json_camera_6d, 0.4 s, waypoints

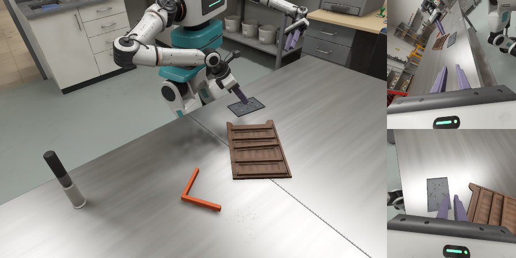R 219 -126 1095, 60 53 60, 19 63 -75, 15. L 516 -437 1368, -39 85 -34, -48 13 87, 27. Base. Camera 703, -8 -77 -64
{"right": {"position": [0.219, -0.126, 1.095], "rotation": [0.776, -0.566, -0.280, 0.188, 0.630, -0.753], "gripper": 0.015}, "left": {"position": [0.516, -0.437, 1.368], "rotation": [-0.786, -0.503, -0.360, -0.480, 0.128, 0.868], "gripper": 0.027}, "base": [0.000, 0.000, 0.000]}

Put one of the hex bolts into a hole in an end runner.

{"right": {"position": [0.216, -0.143, 1.155], "rotation": [0.663, -0.669, -0.335, 0.244, 0.616, -0.749], "gripper": 0.015}, "left": {"position": [0.516, -0.437, 1.368], "rotation": [-0.786, -0.502, -0.361, -0.479, 0.127, 0.868], "gripper": 0.027}, "base": [0.000, 0.000, 0.000]}
